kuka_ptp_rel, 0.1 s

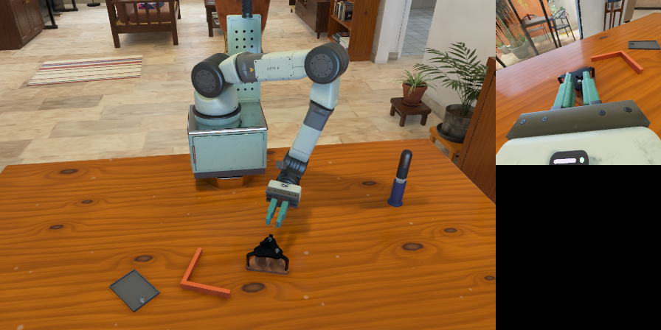R joints -58 70 -8 127 76 -72 -163, 387 104 98, 87 -43 -24, -43 -90 3, 20. Camera 1198 -45 817, -83 8 -55, 10 99 -1

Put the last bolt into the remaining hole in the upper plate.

PTP_REL {A1 0.62, A2 -1.87, A3 -0.36, A4 1.43, A5 -1.37, A6 0.90, A7 0.33}
GRIP(29.5)
